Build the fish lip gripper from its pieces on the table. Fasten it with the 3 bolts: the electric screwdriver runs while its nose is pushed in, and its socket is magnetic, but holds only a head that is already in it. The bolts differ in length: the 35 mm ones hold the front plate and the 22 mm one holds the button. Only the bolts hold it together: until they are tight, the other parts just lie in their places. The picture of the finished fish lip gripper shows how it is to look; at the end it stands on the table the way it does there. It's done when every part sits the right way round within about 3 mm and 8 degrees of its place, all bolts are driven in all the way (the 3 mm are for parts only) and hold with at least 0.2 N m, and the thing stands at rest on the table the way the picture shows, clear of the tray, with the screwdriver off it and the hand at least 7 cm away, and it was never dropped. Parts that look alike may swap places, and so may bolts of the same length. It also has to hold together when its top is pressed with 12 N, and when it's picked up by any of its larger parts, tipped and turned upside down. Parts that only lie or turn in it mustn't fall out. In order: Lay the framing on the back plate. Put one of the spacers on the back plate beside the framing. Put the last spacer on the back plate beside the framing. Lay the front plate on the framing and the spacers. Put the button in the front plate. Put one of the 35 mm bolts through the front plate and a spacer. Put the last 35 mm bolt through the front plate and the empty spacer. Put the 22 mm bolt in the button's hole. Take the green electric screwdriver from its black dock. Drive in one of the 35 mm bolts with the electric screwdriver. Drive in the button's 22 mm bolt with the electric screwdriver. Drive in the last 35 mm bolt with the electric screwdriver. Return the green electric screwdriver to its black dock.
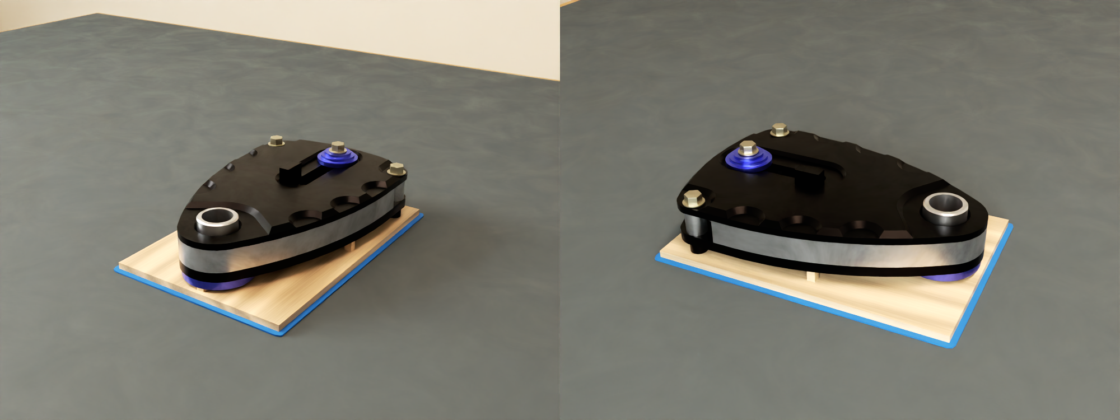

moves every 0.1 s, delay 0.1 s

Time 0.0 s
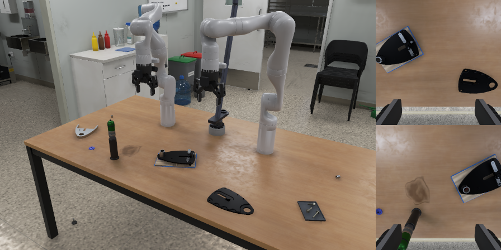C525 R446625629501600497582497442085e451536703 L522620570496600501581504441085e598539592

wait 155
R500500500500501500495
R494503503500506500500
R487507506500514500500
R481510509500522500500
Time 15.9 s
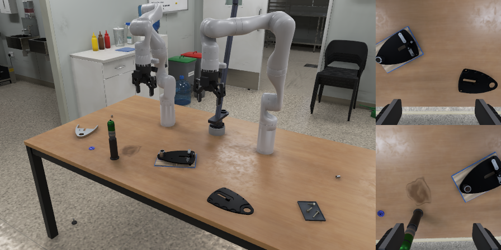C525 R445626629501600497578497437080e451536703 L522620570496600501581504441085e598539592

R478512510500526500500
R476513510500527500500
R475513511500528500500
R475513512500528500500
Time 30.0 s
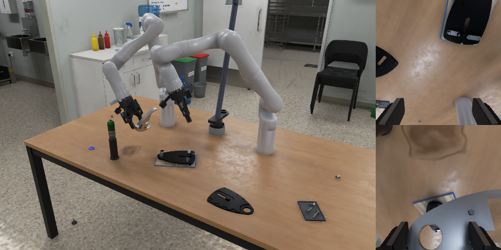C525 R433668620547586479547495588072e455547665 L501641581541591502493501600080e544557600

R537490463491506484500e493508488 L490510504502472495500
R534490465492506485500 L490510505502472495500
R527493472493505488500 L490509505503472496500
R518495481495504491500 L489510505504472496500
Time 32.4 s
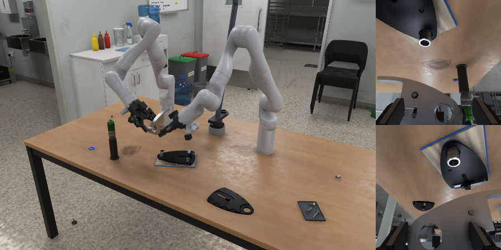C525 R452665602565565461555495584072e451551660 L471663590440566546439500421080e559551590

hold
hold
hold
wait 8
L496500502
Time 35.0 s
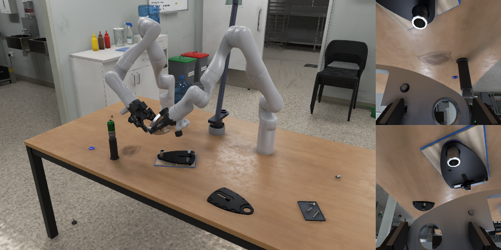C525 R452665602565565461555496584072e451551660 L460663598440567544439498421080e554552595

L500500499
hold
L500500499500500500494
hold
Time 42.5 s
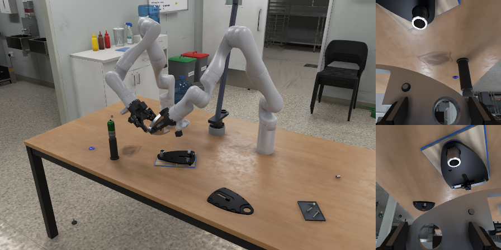C525 R452665602565565461555496584079e451551660 L460663597440567544439498421072e554552595

hold
hold
hold
R500500500
hold
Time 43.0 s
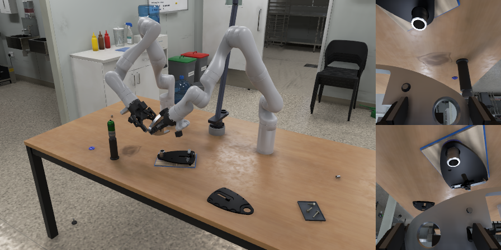C525 R452665602565565461555495584080e451551660 L460663598440567544439498421072e554553595

hold
R492500505 L507499496500501500500
R482500512500500500460 L516500491499502499500
R475501518501498501460 L517503491496505494500e497498510
R476502522502496502460 L511506499492510488500e482502527
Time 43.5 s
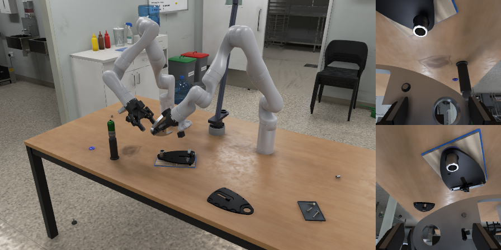C525 R447665605565566461555496584075e449551660 L464664595442569544438497422072e555552595

R476504530503491505463 L504508506488514484500e471507538
R476507539504485509500 L502510505486515483500e470510539
R476508545505481512500 L502511505484515483500
R475508546505480513500 L502512506483516484500
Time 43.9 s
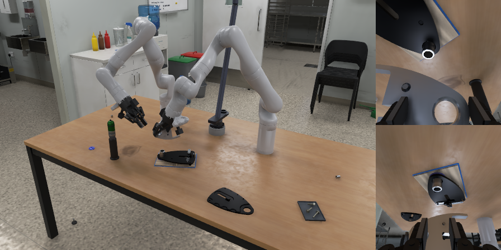C525 R437666619563573475541496591028e445552661 L466668596467586539423500436072e546554608

R473508547505479514500 L501511506482516486500
R473508548504479514500e507494507 L502511505481516486500
R472507547502479515500 L502510505480516487500
R474508547502479515500 L501510505479515489500
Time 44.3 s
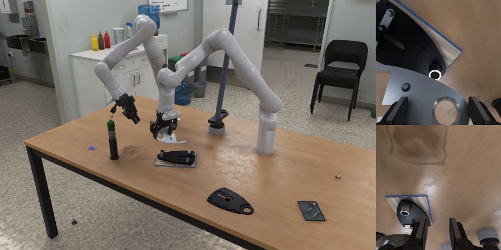C525 R426669638552586496514497599028e446549665 L467673599493598518410502456072e537559621

R473508546501479515500 L501509505479515490500
R473508547500479515500 L501509505478516491500
R473508547498479515500 L500509504477516492500
R473507547497479515500 L500510504477516494500
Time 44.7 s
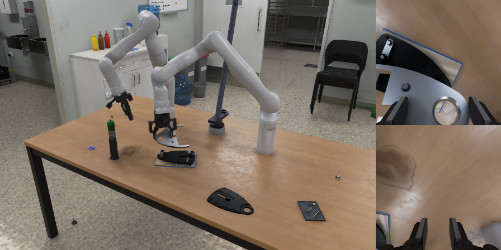C525 R415672657532594508484497599028e449545673 L468678601507599487403504476072e532565638

R473507547496479515500 L501511504477516495500
R474508546495479514500 L501512505477516496500
R477508541495482512500e500489539 L500512505479514497500
R480506534495485511500e497491539 L500511504482512499500
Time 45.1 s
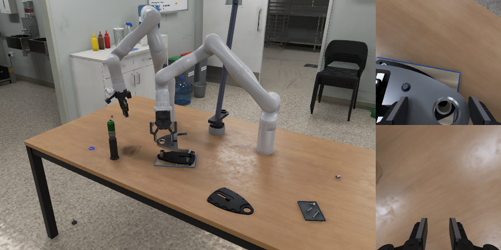C525 R406675676511599508456498590028e451539686 L468683603506589455400505497072e532572659

R482505530495486510500e498493535 L500510503484511500500
R485504526496488508500 L500509503488508500500
R488502521496490506500e498497522 L500508503493504499500
R489502518496492505500 L500506500497502499500
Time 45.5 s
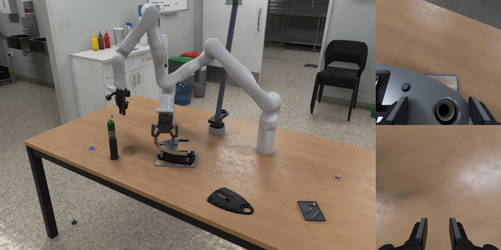C525 R400677688498600502440497580028e449536700 L468688604499578438401505509072e534580676

R489502517496492505500e496499518 L500507501498502500500
R489503517496492504500 L500507501497502500500
R489502517496492504500 L500505501
R491502517496493503500e493500516
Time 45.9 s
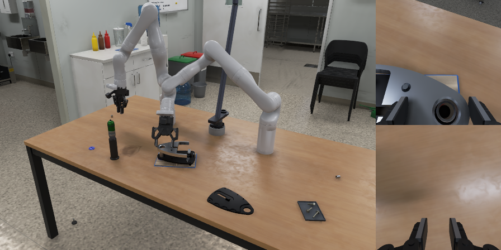C525 R395678696492600495431498572028e447536707 L469691604497576435401506511072e534584679

R491502516496493503500
R490502516496493503500e491501517
R490502517496494504500
R490502517496494504500e492502520
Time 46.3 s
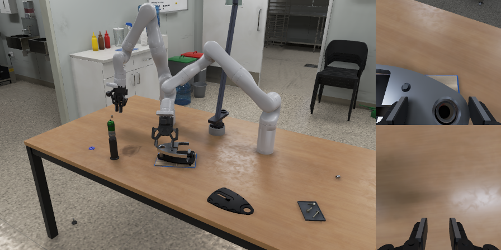C525 R392678703488599488424498564028e444536714 L468691604497576435401506511072e533585680

R491503517496493503500
R490502517495492503500e489504524
R490502517495492503500
R490503517495492503500e489506528
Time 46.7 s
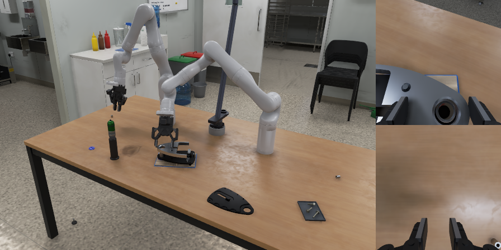C525 R388679710485597481417498556028e440537722 L468691604497576435401506511072e533585680

R490503517495492502500e489507531
R488504521494491503500e488510540
R485504527492489503500e487515549
R483505530491487503500e486520556
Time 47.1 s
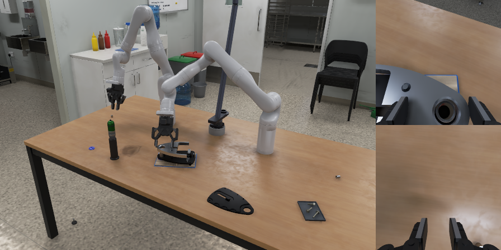C525 R385680717484595473411498546028e435540735 L468691604497576435401506511072e533585680

R480507535489484503500
R479509539487482503500
R481512538488484502500
R485515530490487501500
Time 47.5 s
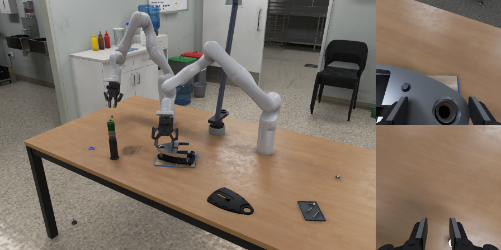C525 R376683735488588453403499522028e428551760 L468691604497576435401506511072e533585680

R489519519493491500500
R494520512496494500500
R497514504
R499506502
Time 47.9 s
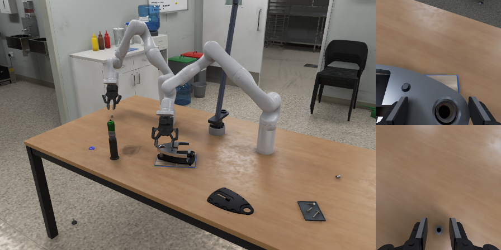C525 R373689743494583445401500511028e420565775 L468691604497576435401506511072e533585680

hold
hold
hold
hold
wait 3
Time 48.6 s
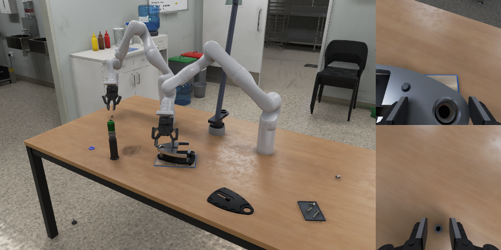C525 R373691743494583445401500510028e419566775 L468691604497576435401506511072e533585680

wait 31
L500500500498500500500
L499502499496500499500
L499503500496500499500
L499502500
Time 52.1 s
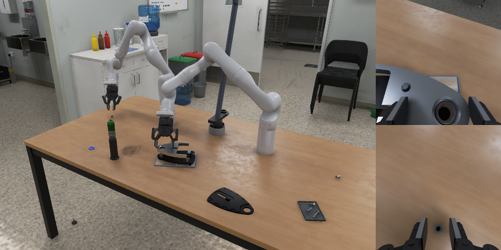C525 R373691743494583445401500510028e419566775 L468692603497573432401507511072e533587682

L500501499
L501501499
hold
L501500500
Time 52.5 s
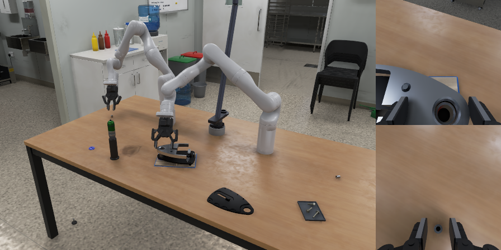C525 R373691743494583445401500510028e419566775 L468693603497573431401507511072e533589683

L500500501
hold
L499500501
hold
L500500499
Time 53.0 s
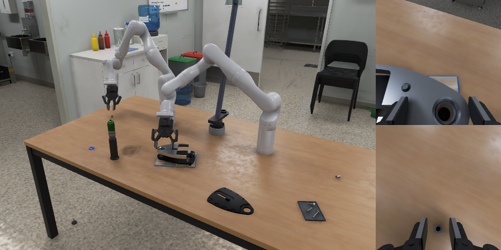C525 R373691743494583445401500510028e419566775 L468693604497573431401507511072e533589683

hold
L500501500
L500503500
L500505500
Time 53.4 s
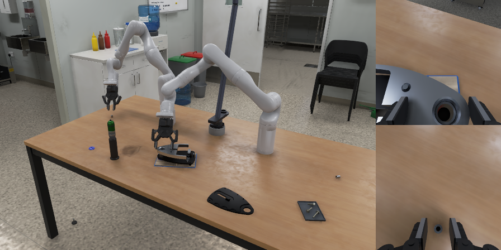C525 R373691743494583445401500510028e419566775 L468694603497573432401506511072e532589683

L500505500
L500504500
L500504500
L500505500
